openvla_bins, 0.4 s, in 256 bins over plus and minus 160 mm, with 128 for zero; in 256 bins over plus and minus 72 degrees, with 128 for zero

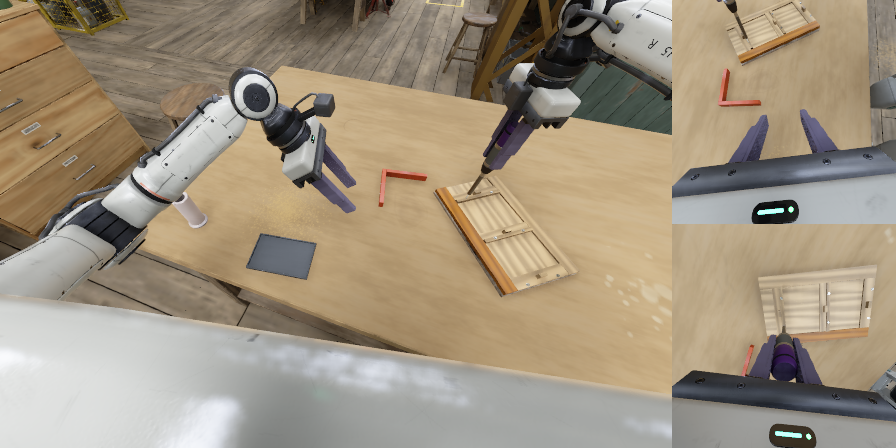R 354 -148 539, 2 55 84, 3 83 -55, 29. L 27 -65 520, 57 47 67, -6 84 -54, 60. Base. Camera 535, 0 -55 -84

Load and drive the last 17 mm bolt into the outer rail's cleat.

128 129 129 128 128 128 0 128 128 128 128 128 128 119 128 128 128
